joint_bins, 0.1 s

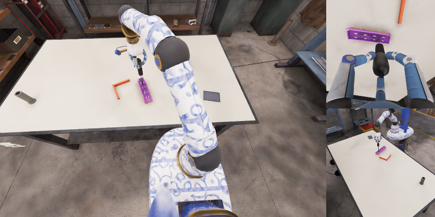R joints -25 42 4 59 -3 77 33, 584 266 204, 4 1 -100, 100 -7 4, 29, tips 0 -21 145, 17 12 145, -22 13 146. Torso joints 455. Base. Camera 5 148 701, 48 -2 -88, -5 -100 0

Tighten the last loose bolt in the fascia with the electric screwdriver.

128 127 128 129 128 127 129 25 128 128 128 128 128 128 128 128 128 128 128 128 128
